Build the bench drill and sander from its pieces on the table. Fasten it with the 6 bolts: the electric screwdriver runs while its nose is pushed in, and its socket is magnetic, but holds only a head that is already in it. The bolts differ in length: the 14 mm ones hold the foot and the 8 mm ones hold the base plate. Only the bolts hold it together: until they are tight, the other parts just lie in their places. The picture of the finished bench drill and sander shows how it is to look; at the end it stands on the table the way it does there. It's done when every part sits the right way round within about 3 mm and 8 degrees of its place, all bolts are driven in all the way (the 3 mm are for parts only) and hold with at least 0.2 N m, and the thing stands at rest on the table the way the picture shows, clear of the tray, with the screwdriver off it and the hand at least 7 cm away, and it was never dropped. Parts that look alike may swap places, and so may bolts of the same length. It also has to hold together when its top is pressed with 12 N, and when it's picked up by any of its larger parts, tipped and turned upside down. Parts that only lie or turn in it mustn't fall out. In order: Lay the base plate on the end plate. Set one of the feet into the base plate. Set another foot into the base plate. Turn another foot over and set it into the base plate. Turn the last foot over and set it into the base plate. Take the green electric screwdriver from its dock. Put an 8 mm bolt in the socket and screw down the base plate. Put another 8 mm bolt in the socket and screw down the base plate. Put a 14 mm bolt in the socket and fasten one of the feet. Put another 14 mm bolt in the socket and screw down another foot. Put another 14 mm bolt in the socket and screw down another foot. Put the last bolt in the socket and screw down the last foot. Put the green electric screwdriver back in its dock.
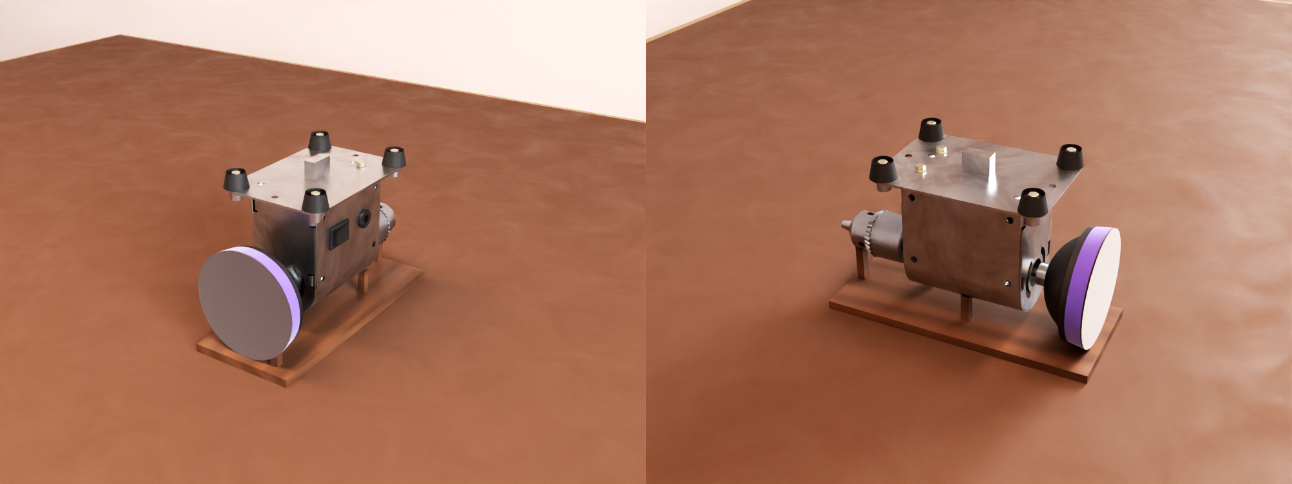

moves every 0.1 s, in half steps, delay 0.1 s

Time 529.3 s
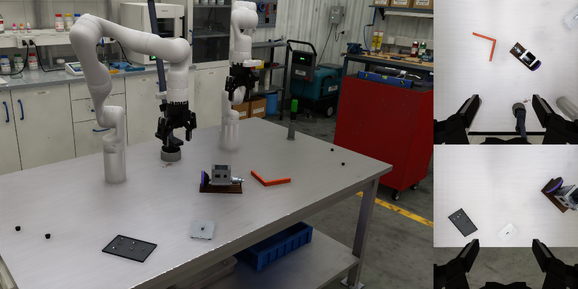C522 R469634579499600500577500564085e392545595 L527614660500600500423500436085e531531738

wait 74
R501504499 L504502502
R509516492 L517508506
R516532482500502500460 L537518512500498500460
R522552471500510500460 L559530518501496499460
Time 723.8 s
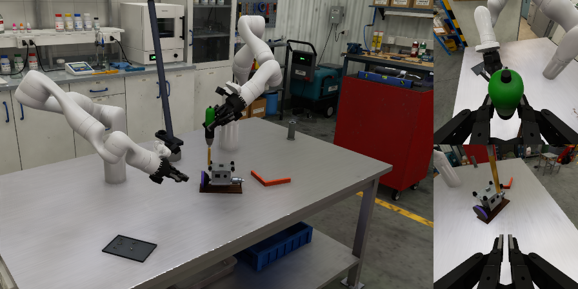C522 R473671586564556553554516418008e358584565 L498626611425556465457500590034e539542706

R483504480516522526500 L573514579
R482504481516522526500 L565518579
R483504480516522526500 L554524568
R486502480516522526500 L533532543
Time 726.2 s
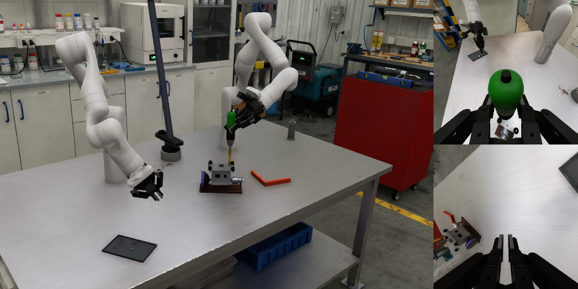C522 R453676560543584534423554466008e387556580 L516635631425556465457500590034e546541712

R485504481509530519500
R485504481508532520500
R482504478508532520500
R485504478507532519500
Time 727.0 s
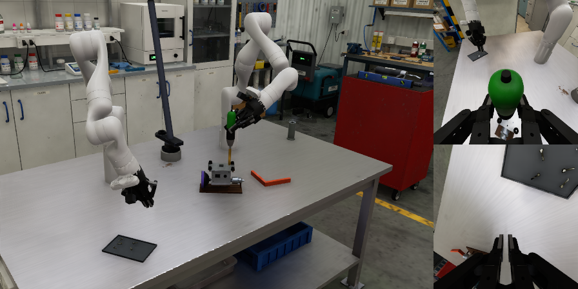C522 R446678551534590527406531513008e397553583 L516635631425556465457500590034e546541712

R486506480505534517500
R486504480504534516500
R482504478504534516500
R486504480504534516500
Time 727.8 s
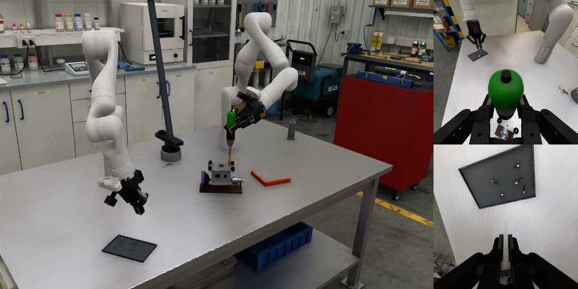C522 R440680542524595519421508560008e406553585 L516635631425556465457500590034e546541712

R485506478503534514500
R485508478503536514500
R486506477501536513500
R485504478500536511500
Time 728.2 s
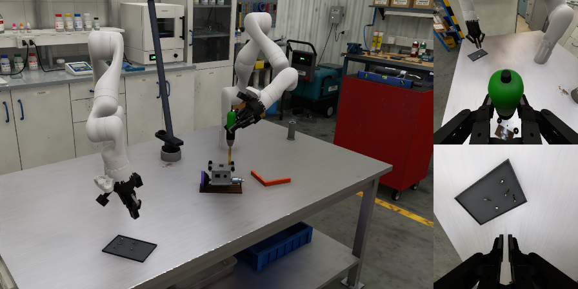C522 R436681537519597515441499581008e412554585 L516635631425556465457500590034e546541712

R483504480500534511500
R483504480500534511500
R483506480500536511500
R486506480500536511500
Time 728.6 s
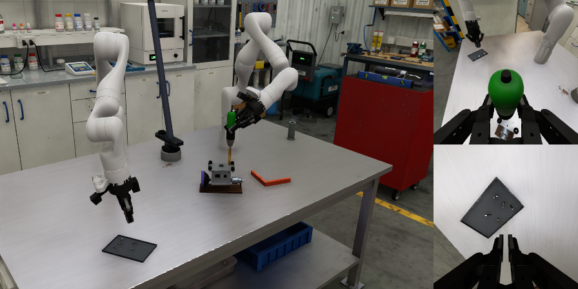C522 R433682533514598511465495593008e416554585 L516635631425556465457500590034e546541712

R486506480500536511500
R489506483497536511500
R488508484497536511500
R490510484497536508500
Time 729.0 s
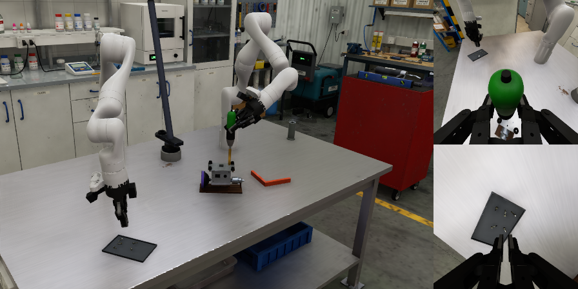C522 R430684529508599507492494599008e421556585 L516635631425556465457500590034e546541712

R488512481497536508500
R488514484496536510500
R492522486494536508500e521512496
R488534484496534507500
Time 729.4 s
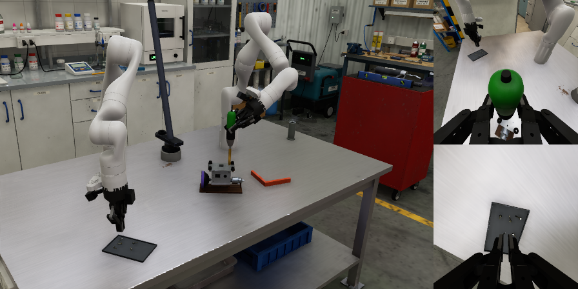C522 R428686526504600503516496599008e425558585 L516635631425556465457500590034e546541712

R488542487496530507500
R493544493497518503500
R496538498499506501500
R494524500
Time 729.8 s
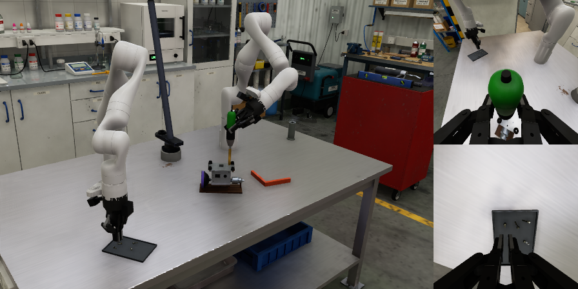C522 R425695523500600500537500593008e430563581 L516635631425556465457500590034e546541712

hold
hold
hold
hold
hold
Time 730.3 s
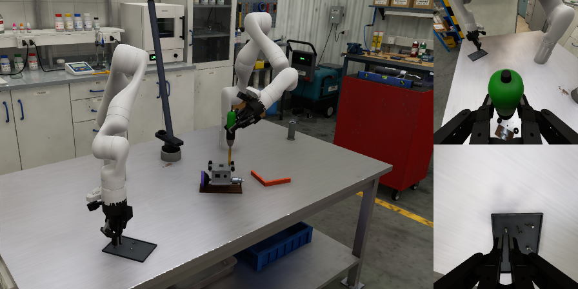C522 R425697523500600500536500593008e430563580 L516635631425556465457500590034e546541712

hold
hold
hold
hold
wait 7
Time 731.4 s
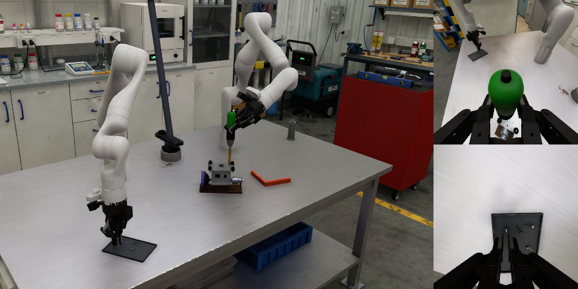C522 R425697523500600500536500593008e430563580 L516635631425556465457500590034e546541712

hold
R501506499500504500500 L500502500
R501512499500506500500 L500506500
R503518500500504500500 L501508501
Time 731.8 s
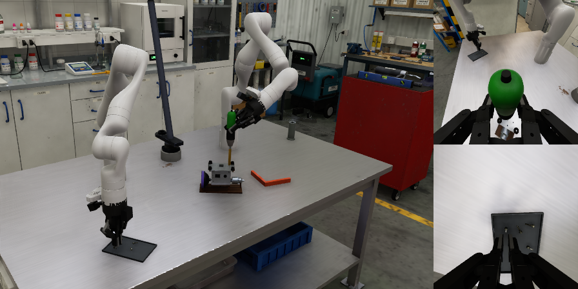C522 R425698523500600500538500593008e430564580 L516636631425556465457500590034e546541712

R501518501 L501506501
R500518503 L503504500
R499514499 L500504500
R500508497 L500502500
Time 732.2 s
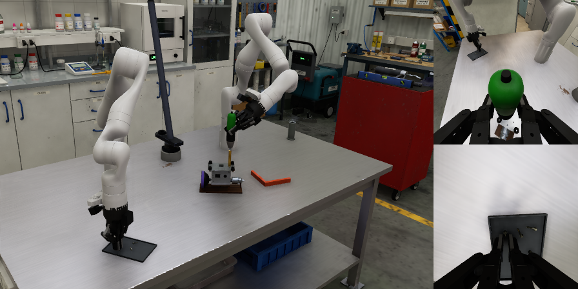C522 R426702523500600500539500592008e431566578 L516637631425556465457500590034e546541711

hold
R500504500500500500495 L500502500
hold
hold
R499498501
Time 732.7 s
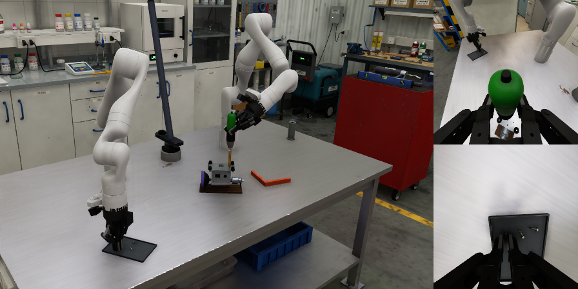C522 R426702523500600500539500592002e431566578 L516637631425556465457500590034e546542711

hold
R500502500
hold
hold
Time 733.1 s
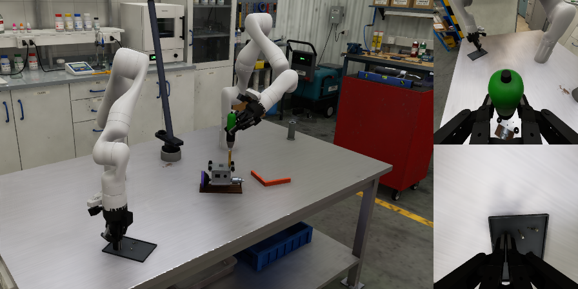C522 R425702523500600500539500592001e431566578 L516637631425556465457500590034e546542711

hold
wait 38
L499502499
L496502498
hold
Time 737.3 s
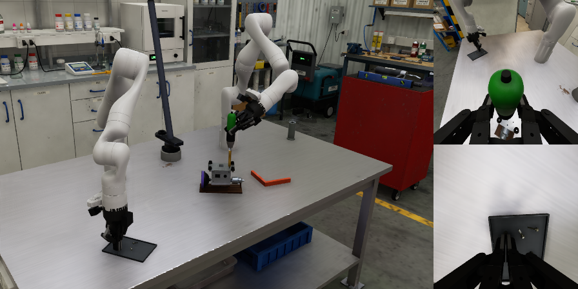C522 R426702523500600500539500592001e431566578 L516637631425556465457500590034e546542711

L497502503
L497502506
hold
L497502503
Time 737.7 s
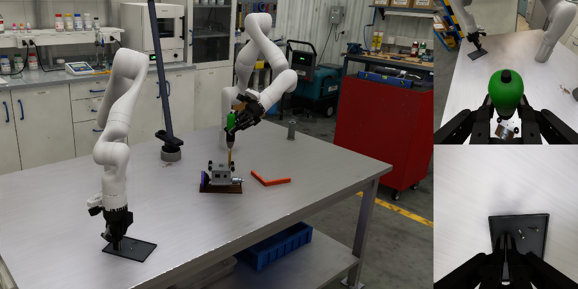C522 R426702523500600500539500592001e431566578 L515638631426556464457501590034e546541712

L497502503
hold
hold
hold
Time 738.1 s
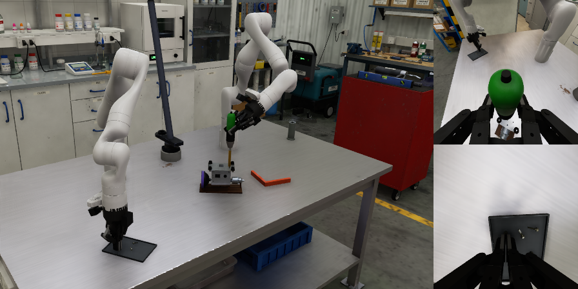C522 R426702523500600500539500592001e431566578 L515638631426556464457501590034e546541712

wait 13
L497502500
L497502497
L497502494
L500502494
L502502496
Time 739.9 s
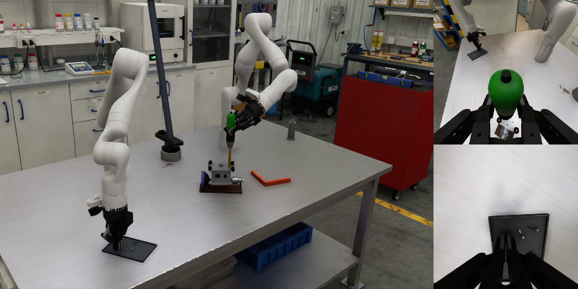C522 R426702523500600500539500592001e431566578 L515637630426557465457500590034e546541711

L503500497
L502494496
hold
hold
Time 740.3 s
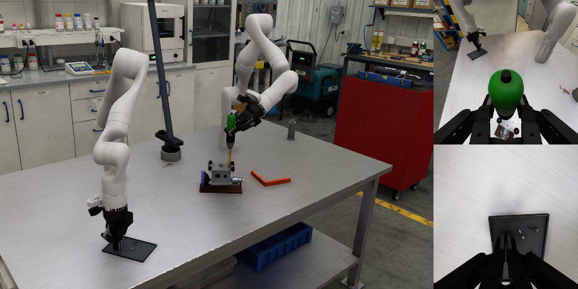C522 R426702523500600500539500592001e431566578 L516638630425556465457499590034e547542710

hold
hold
hold
hold
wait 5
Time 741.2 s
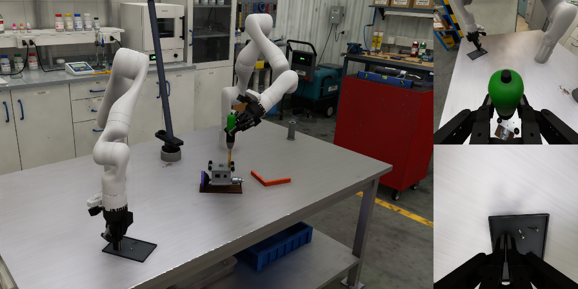C522 R426702523500600500539500592001e431566578 L516638630425556465457499590034e546542710

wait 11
R501488501 L500500503
R504468504 L498504504
R506448506500492497500 L498506504
R505440509503480494500 L499506501
